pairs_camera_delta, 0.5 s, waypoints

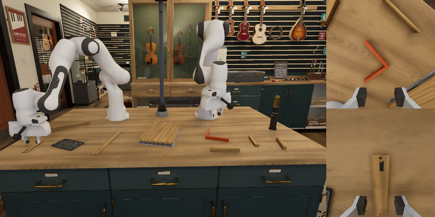R -711 178 1004, 1 97 26, -100 1 -1, 44. L 296 31 1035, 1 96 26, -86 14 -50, 44. Camera 463, -1 -97 -26

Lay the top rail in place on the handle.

R: position x=+1 y=+22 z=+4 rotation rx=-0.1 ry=+0.0 rz=+0.0 | L: position x=+0 y=+0 z=+0
